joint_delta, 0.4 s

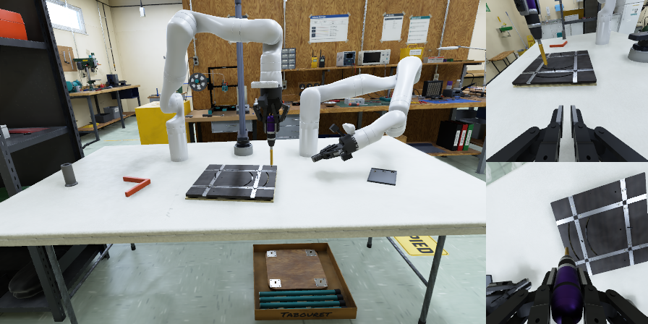R joints 30 47 -50 64 35 82 81, 412 117 228, 1 0 -100, -42 -91 0, 31. L joints -78 77 -56 115 3 50 125, 353 307 85, 1 -92 -40, -99 4 -12, 11. Camera 1373 41 430, -94 -3 -33, -2 100 -4

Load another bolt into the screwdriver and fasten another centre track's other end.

R401509486559520455551490 L475323476484619529564500
